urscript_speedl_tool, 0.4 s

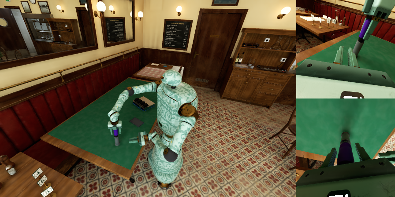R -250 847 786, 0 100 0, 99 0 15, 60. L -114 873 723, -98 15 -14, -14 0 99, 15. Base. Camera 996, 2 52 86, 100 -4 0

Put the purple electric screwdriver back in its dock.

speedl(in_tool([0.000, -0.001, -0.013, 0.00, 0.00, 0.00]), a=5) # right
rq_move(117) # right
speedl(in_tool([0.000, 0.000, 0.000, 0.00, 0.00, 0.00]), a=5) # left
rq_move(220) # left
set_base([0.000, 0.000, 0.000])
